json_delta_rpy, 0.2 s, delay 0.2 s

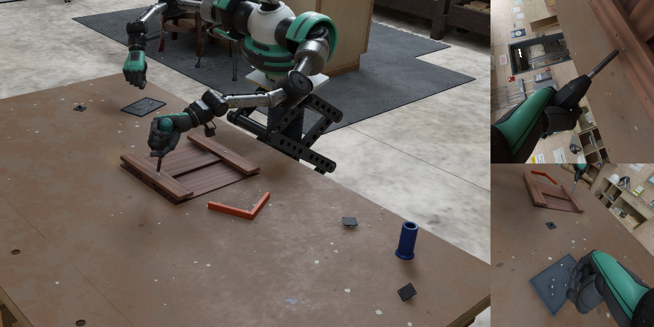R 500 -216 822, -11 10 -99, 74 67 -1, 0, tips 18 41 105, 19 53 107, 7 45 65, -10 42 58, -21 40 53. L 855 389 912, 75 47 -46, -54 84 -1, 0, tips 37 -65 102, 20 -35 73, 6 -33 72, -8 -28 69, -21 -28 68. Base. Camera 1719 1680 1714, -60 -65 -47, -75 65 5

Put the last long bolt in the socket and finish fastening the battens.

{"right": {"position": {"x": 18.1, "y": -8.4, "z": 8.4}, "rotation": {"roll": -2.0, "pitch": -1.7, "yaw": -11.2}, "thumb": {"thumb_x": -0.1, "thumb_y": -0.9, "thumb_z": -0.2}, "middle": {"middle_x": 0.8, "middle_y": -1.0, "middle_z": 2.7}, "ring": {"ring_x": 0.0, "ring_y": -0.4, "ring_z": 1.8}}}
